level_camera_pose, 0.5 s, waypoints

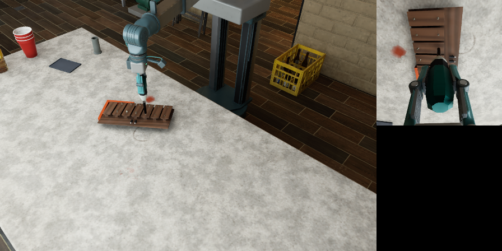R -190 754 1044, 0 100 -1, -13 -1 -99, 33. Base. Camera 936, 0 68 73, 100 0 0
R452689511500600499487499401033 B500500500

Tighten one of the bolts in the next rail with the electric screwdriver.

R453688511500600498487498401015
